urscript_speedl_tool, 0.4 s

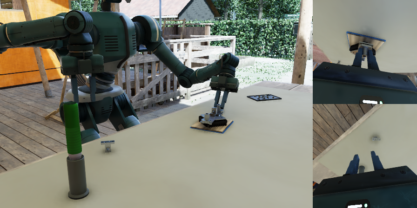R -207 197 791, 0 100 0, 90 0 44, 36. L 257 317 1131, -29 81 -51, 87 0 -50, 16. Base. Camera 379, 0 26 96, 100 1 0

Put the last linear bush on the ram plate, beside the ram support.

speedl(in_tool([0.000, 0.000, 0.000, 0.00, 0.00, 0.00]), a=5) # right
rq_move(171) # right
speedl(in_tool([0.002, -0.001, 0.004, 0.00, 0.00, 0.00]), a=5) # left
rq_move(229) # left
set_base([0.000, 0.000, 0.000])
